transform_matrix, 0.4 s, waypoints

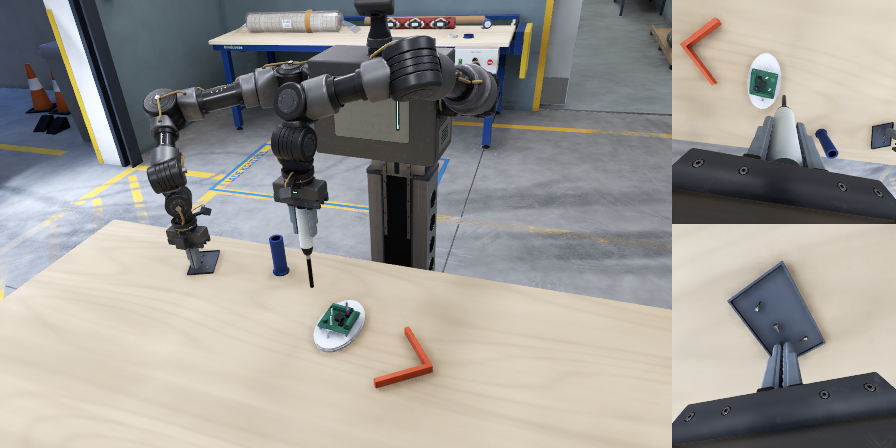R 442 -443 24, 0 1 -100, -14 99 0, 2. L 503 -13 267, 0 0 -100, 0 -100 0, 30. Base. Camera 1323 507 865, -75 -40 -52, -43 90 -7
right matrix: -0.990 -0.140 0.005 0.442 -0.140 0.990 0.005 -0.443 -0.005 0.004 -1.000 0.024; gripper: 0.002
left matrix: 1.000 -0.002 0.000 0.503 -0.002 -1.000 -0.001 -0.013 0.000 0.001 -1.000 0.267; gripper: 0.030
base: 0.000 0.000 0.000

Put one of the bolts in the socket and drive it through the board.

right matrix: -0.794 -0.608 0.005 0.448 -0.600 0.784 0.160 -0.398 -0.102 0.124 -0.987 0.043; gripper: 0.000
left matrix: 1.000 -0.002 0.001 0.502 -0.002 -1.000 -0.002 -0.013 0.001 0.002 -1.000 0.268; gripper: 0.020
